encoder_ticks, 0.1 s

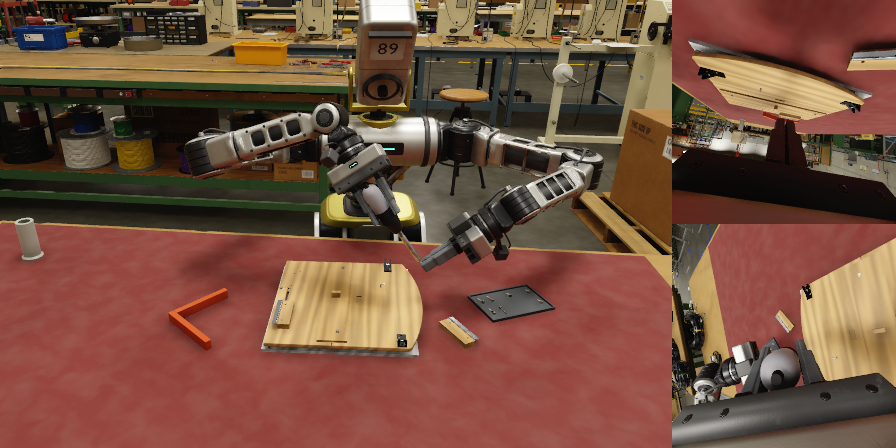R joints 98 36 -71 108 -94 73 -92, 472 -24 215, 42 49 -76, -8 -82 -57, 33. L joints 87 51 -88 101 -51 50 -54, 462 66 102, 5 -82 -58, 100 4 3, 2. Torso joints 238. Base. Camera 1408 -137 628, -91 2 -42, 2 100 0
3162,2457,1236,3279,981,2884,1000,33,3039,2634,1049,3199,1464,2612,1430,2,238,0,0,2048

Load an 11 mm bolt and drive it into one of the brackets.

3163,2458,1236,3280,981,2883,1001,23,3040,2631,1049,3199,1463,2610,1432,0,238,0,0,2048
